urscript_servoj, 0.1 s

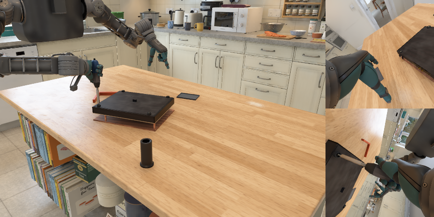R joints 49 41 -63 92 -47 67 17, 480 -14 210, 31 89 -34, -95 32 -3, 0, tips 65 96 78, 21 32 75, 5 29 62, -11 30 63. L joints 3 52 -6 129 32 -84 43, 471 329 189, 0 0 -100, -98 -18 0, 72, tips 15 13 123, 15 -106 124, 6 -44 75, -10 -40 66. Torso joints 362. Base. Camera 1432 -708 521, -62 69 -38, 75 67 -1
servoj([0.8619, 0.7129, -1.0976, 1.6007, -0.8212, 1.1620, 0.2970]) # right
rq_move(255) # right
set_thumb([0.065, 0.096, 0.078]) # right
set_index([0.021, 0.032, 0.075]) # right
set_middle([0.005, 0.029, 0.062]) # right
set_ring([-0.011, 0.030, 0.063]) # right
servoj([0.0489, 0.9071, -0.1131, 2.2522, 0.5520, -1.4668, 0.7475]) # left
rq_move(63) # left
set_thumb([0.015, 0.013, 0.123]) # left
set_index([0.015, -0.106, 0.124]) # left
set_middle([0.006, -0.044, 0.075]) # left
set_ring([-0.010, -0.040, 0.066]) # left
set_torso([0.362])
set_base([0.000, 0.000, 0.0000])

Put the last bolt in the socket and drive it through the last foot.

servoj([0.8644, 0.7163, -1.0953, 1.6031, -0.8193, 1.1649, 0.3002]) # right
set_thumb([0.065, 0.096, 0.080]) # right
set_index([0.021, 0.032, 0.070]) # right
set_middle([0.005, 0.032, 0.058]) # right
set_ring([-0.011, 0.033, 0.060]) # right
servoj([0.0503, 0.9068, -0.1139, 2.2519, 0.5519, -1.4673, 0.7475]) # left
rq_move(64) # left
set_base([0.000, 0.000, -0.0004])
